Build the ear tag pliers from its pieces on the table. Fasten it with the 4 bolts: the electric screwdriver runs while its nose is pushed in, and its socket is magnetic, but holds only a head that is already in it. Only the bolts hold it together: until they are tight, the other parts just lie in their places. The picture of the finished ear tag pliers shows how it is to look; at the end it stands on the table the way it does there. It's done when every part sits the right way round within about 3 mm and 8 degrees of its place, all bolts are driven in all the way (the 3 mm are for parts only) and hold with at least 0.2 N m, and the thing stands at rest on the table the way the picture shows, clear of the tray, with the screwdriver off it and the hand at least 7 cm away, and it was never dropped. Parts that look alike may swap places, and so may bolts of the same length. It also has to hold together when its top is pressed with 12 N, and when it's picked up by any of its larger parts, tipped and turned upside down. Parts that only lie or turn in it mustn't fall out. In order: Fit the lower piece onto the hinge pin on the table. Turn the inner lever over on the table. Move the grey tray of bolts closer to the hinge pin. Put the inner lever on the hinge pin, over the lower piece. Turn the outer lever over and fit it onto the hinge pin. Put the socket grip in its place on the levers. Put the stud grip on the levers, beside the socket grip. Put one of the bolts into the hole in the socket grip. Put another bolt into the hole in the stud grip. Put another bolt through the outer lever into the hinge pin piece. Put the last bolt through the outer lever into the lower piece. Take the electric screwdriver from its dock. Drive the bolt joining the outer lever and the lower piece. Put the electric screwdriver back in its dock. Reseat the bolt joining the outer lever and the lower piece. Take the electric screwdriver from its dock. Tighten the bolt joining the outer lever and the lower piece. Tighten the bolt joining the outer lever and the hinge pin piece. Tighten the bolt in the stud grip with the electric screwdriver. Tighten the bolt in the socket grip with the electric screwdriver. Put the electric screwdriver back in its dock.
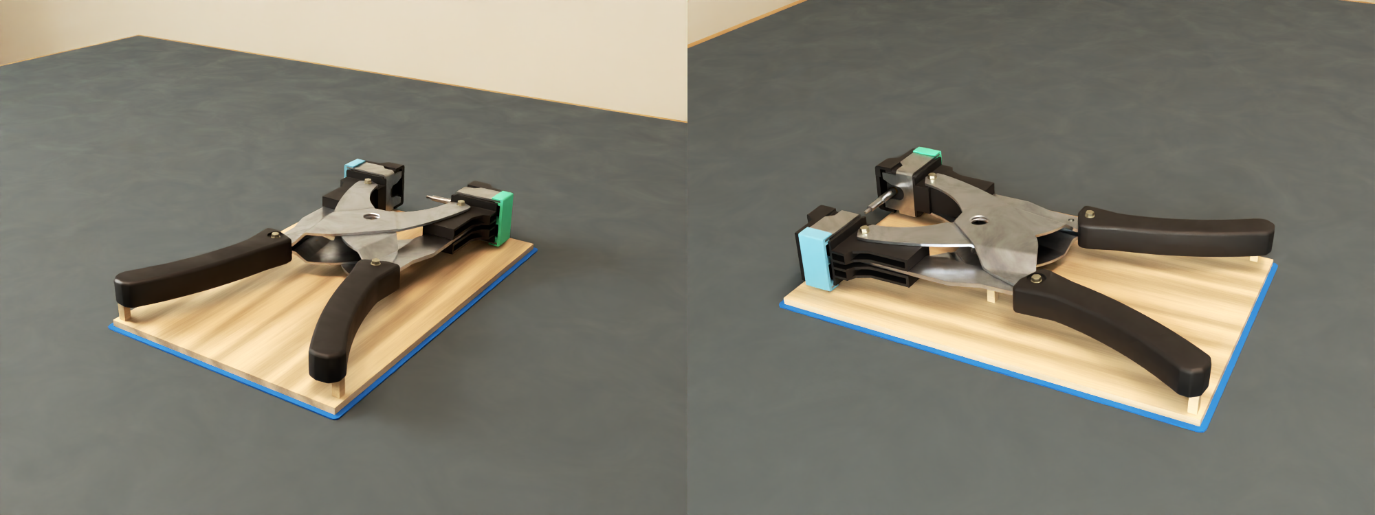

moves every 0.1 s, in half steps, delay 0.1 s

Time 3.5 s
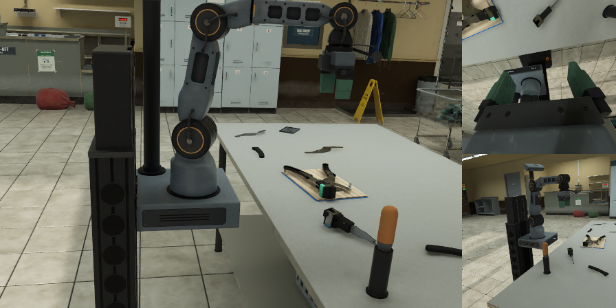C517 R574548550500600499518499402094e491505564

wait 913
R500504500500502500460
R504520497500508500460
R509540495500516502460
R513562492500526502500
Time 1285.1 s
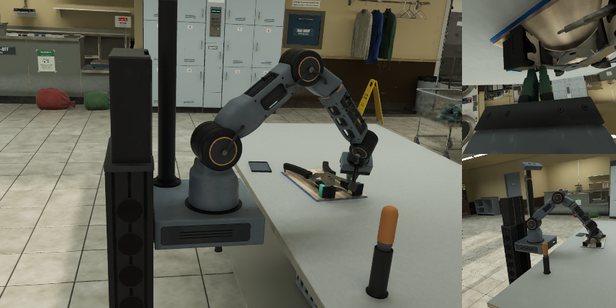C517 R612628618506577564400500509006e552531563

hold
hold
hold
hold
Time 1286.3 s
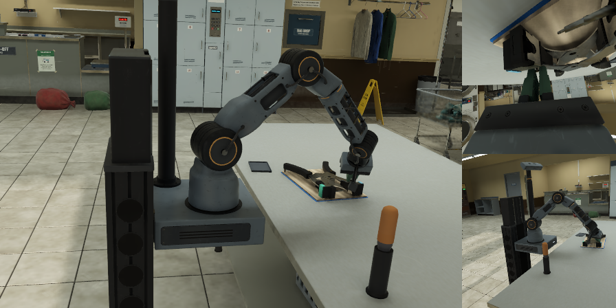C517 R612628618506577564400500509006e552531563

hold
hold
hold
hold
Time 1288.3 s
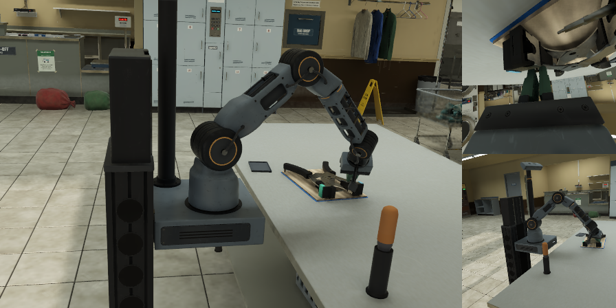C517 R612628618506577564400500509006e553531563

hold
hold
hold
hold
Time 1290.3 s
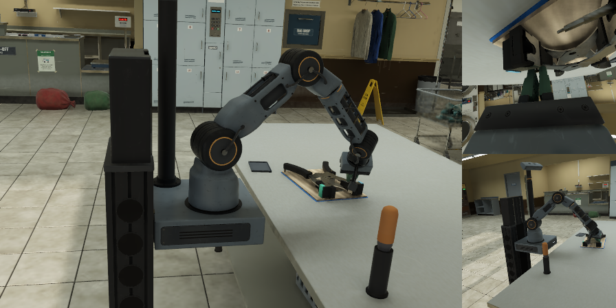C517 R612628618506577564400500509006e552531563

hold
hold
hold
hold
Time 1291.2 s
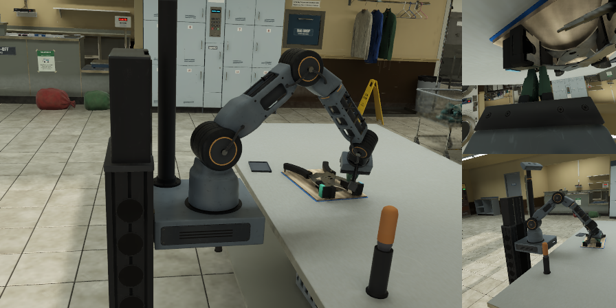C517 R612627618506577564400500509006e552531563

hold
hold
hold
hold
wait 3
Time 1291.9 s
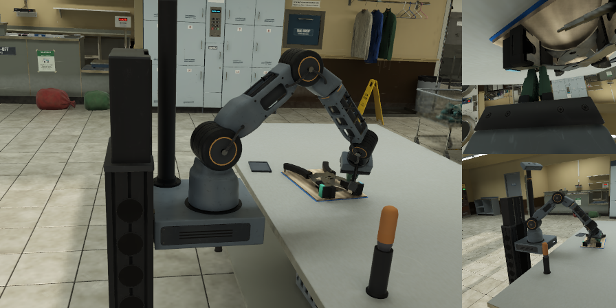C517 R612627618506577564400500509006e552531563

hold
hold
hold
hold
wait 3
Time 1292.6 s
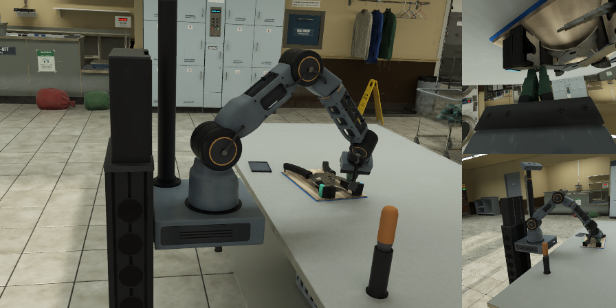C517 R612627618506577564400500509006e552531563

hold
hold
hold
hold
hold
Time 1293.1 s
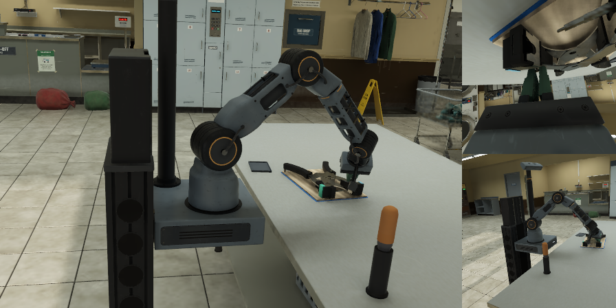C517 R612627618506577564400500509006e552531563

hold
hold
hold
hold
hold
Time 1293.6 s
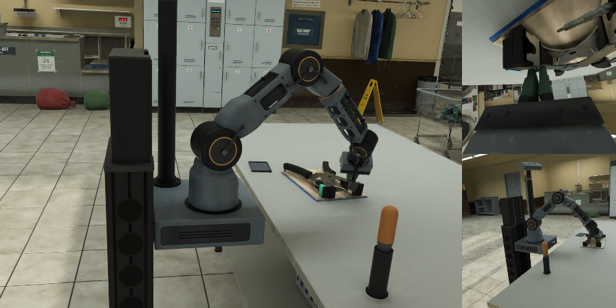C517 R612627618506576564400500509006e552531563

hold
hold
hold
hold
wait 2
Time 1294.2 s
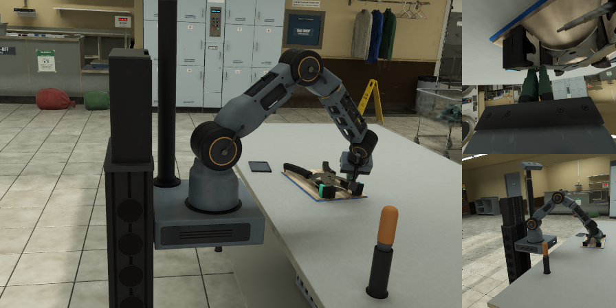C517 R612627618506577564400500509006e552531563

hold
hold
hold
hold
hold
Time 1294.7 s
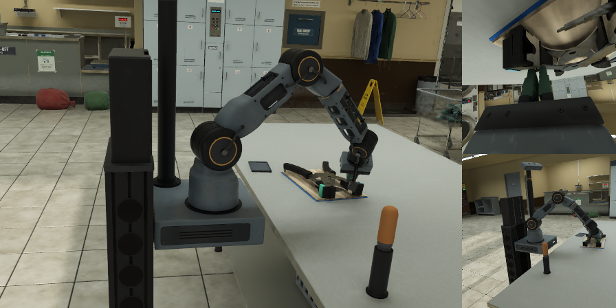C517 R612627618506576564400500509006e552531563

hold
hold
hold
hold
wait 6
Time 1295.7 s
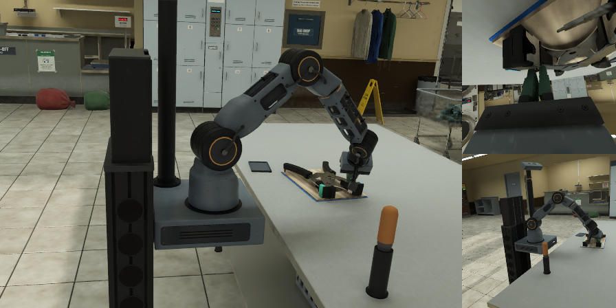C517 R612627618506576564400500509006e552531563

hold
hold
hold
hold
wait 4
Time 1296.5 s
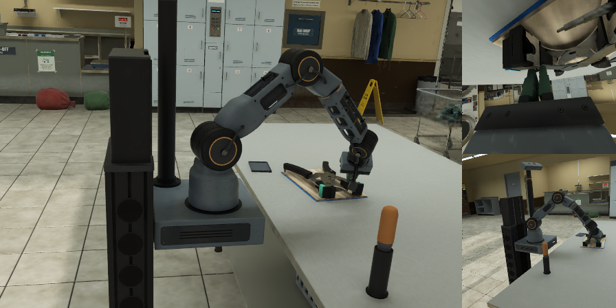C517 R612627618506576564400500509006e552531563

hold
hold
hold
hold
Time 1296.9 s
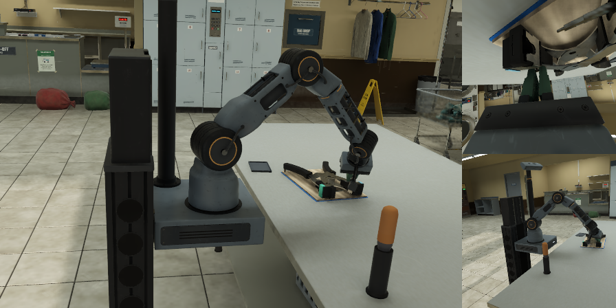C517 R612627618506576564400500509006e552531563

hold
hold
hold
hold
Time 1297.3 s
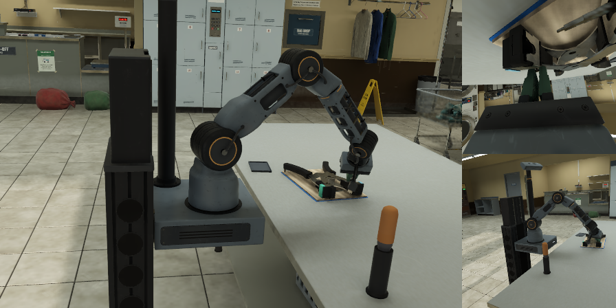C517 R612627618506576564400500509006e552531563

hold
hold
hold
hold
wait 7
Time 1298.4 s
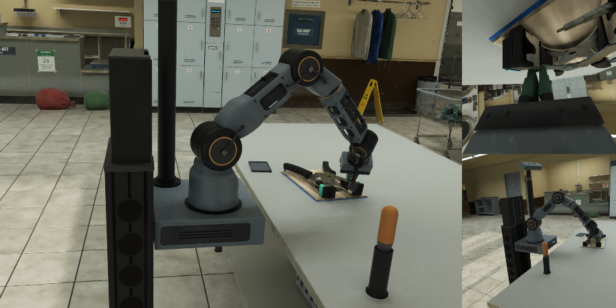C517 R612627618506576564400500509006e552531563

hold
hold
hold
hold
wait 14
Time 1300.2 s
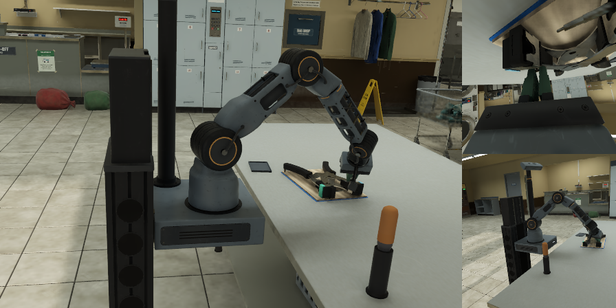C517 R612627618506576564400500509006e552531563

hold
hold
R502504498500500500515
R502504498500500500512
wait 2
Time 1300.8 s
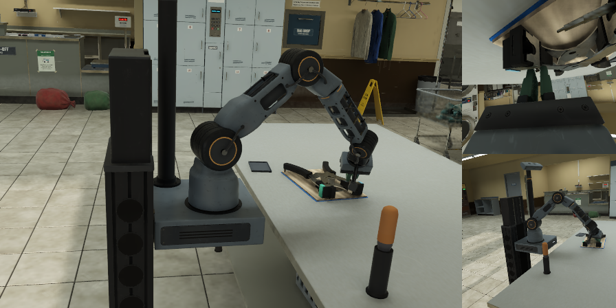C517 R612627618506576564400500509009e552531563

hold
hold
hold
hold
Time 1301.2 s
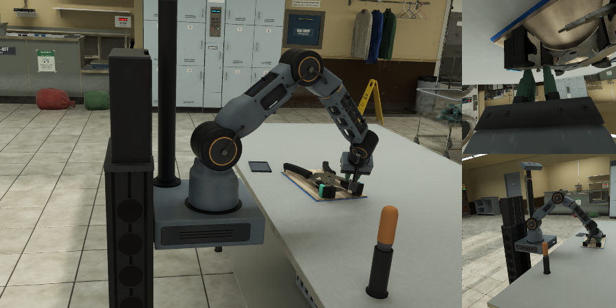C517 R613627618506576564400500509018e553531563

hold
hold
hold
hold
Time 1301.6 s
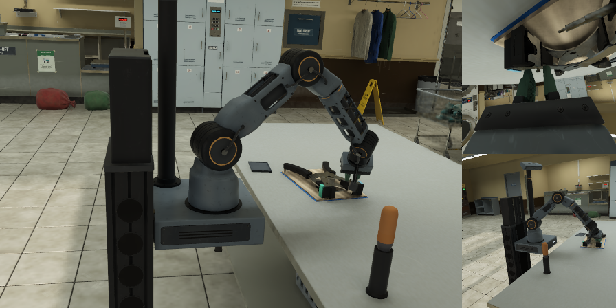C517 R613627618506576564400500509018e553531563

hold
hold
hold
hold
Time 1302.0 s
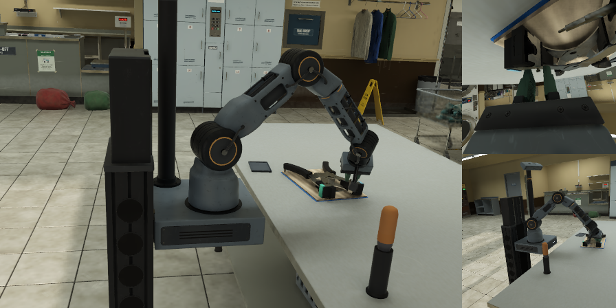C517 R613627618506576564400500509018e553531563

hold
hold
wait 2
R498502500
R498498502500498500500
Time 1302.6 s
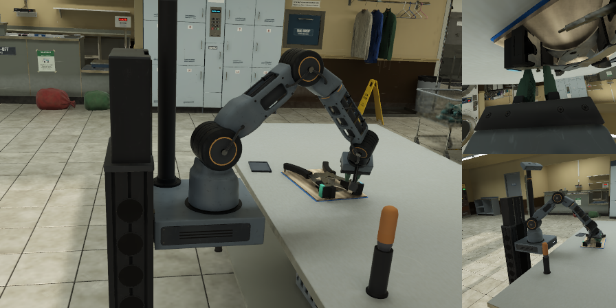C517 R612627618506576564400500509018e553531563

R498496502500492500500
R498492500500486500500
R498494498500478500500
R498498500500470500500
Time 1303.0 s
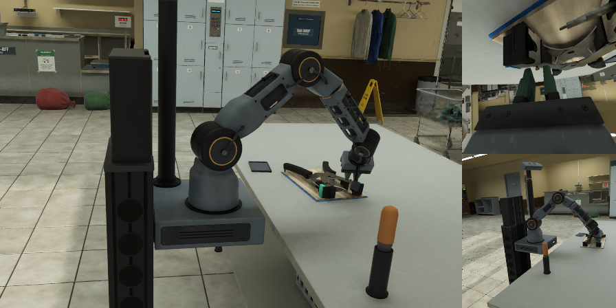C517 R612626618501576565400500502018e553531563

R498500500500466500500
R498500500500466500500
R496498499500470500500
R496500501498476500500
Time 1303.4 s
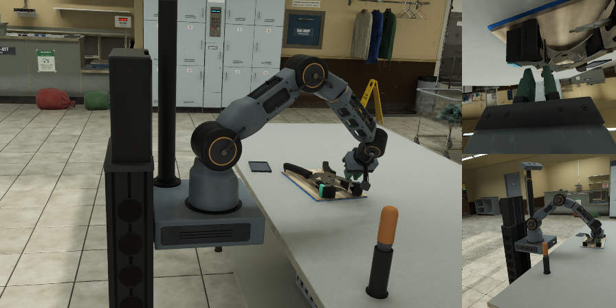C517 R612626618486577563402500479018e556535563

R498500500500486500500
hold
hold
hold
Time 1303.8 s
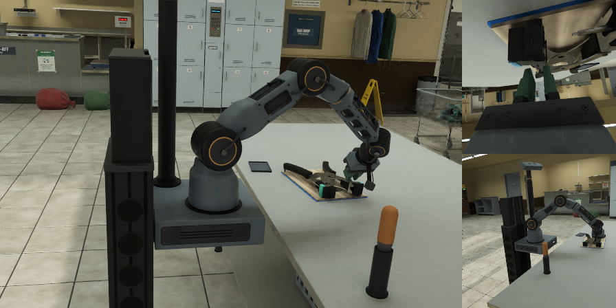C517 R611626618481577561405500470018e557537563

hold
hold
hold
hold
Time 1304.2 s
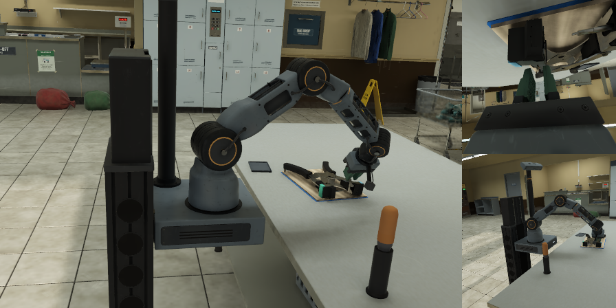C517 R611626618481577561404500470018e557537563

hold
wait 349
R500500500500500500495
R498500500
R496502501500502500494
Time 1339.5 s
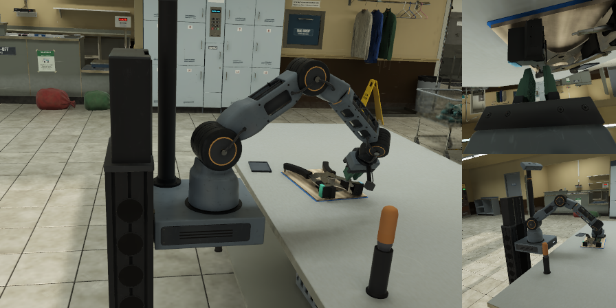C517 R611626618481577561404500470017e557537563

R496504501
R498504500
R500504498
hold
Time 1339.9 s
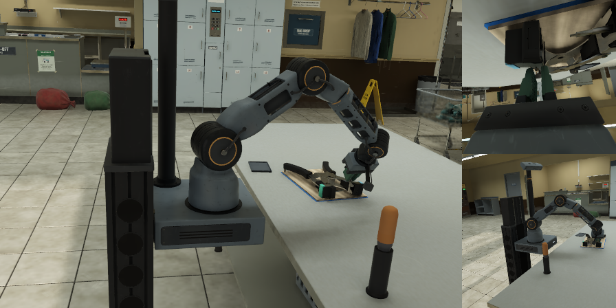C517 R610627618481577562404500471012e557537564

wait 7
R500500500500500500488
hold
hold
hold
hold
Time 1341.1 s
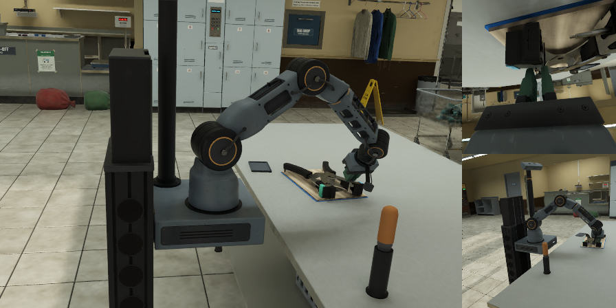C517 R611627618481577561404500471012e557537563

hold
hold
hold
hold
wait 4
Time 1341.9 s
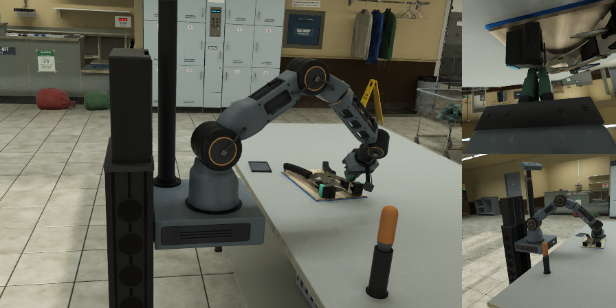C517 R611627618482577561404500471006e557537564

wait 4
R500498500
hold
hold
R500496500
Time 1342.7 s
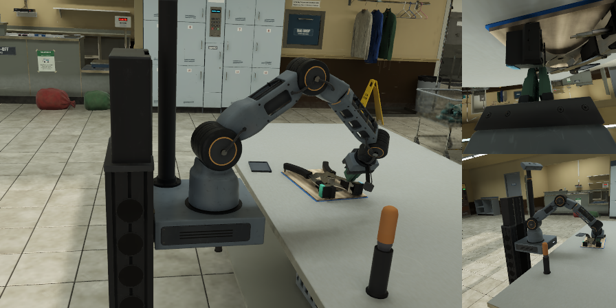C517 R611627618481577561404500471006e557537564

hold
hold
R500500500
hold
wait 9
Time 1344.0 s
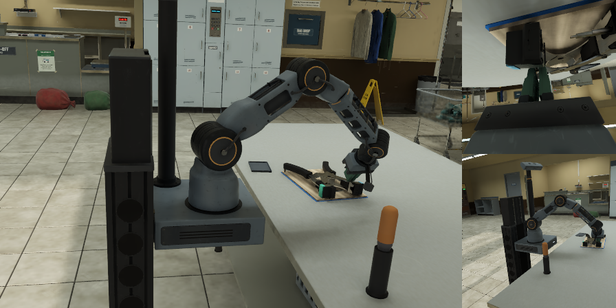C517 R611627618481577561404500471006e557537564

hold
hold
hold
hold
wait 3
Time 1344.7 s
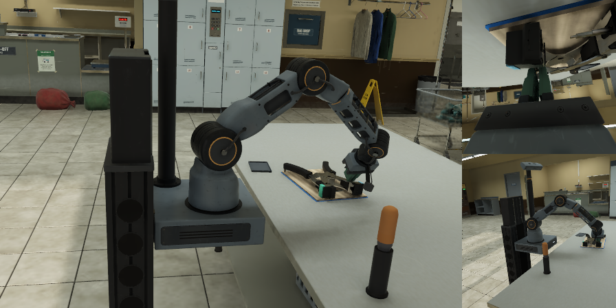C517 R611627618481577561404500471006e557537564

hold
hold
hold
hold
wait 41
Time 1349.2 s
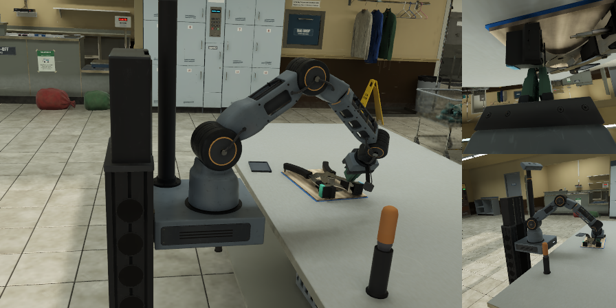C517 R611627618481577561404500471006e557537564

hold
hold
hold
hold
hold
hold
hold
hold
hold
hold
hold
hold
R500500500
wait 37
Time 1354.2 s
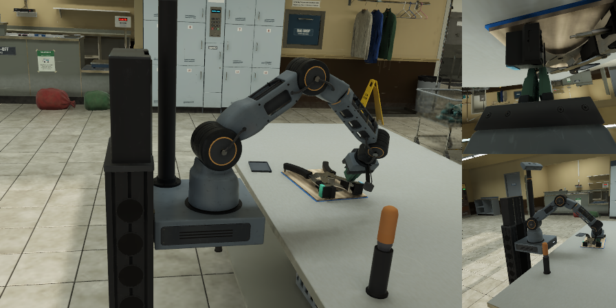C517 R611627618481577561404500471006e557537564

hold
hold
hold
hold
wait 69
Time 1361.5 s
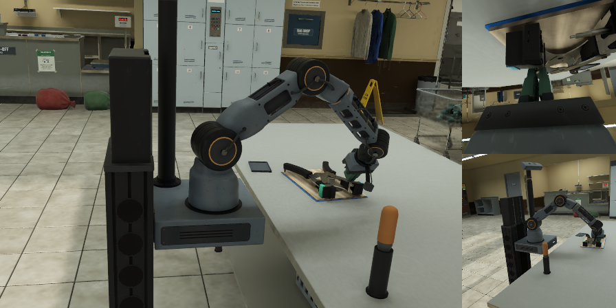C517 R611627618481577561404500471006e557537563

hold
hold
hold
hold
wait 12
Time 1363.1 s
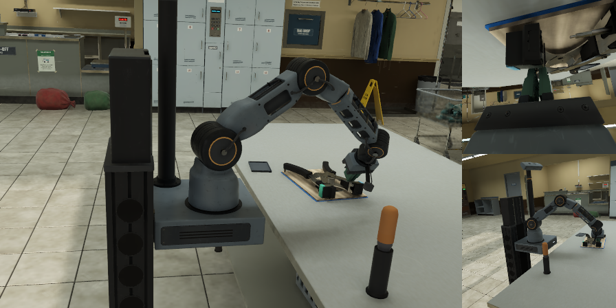C517 R611627618481577561404500471006e557537563

hold
hold
hold
hold
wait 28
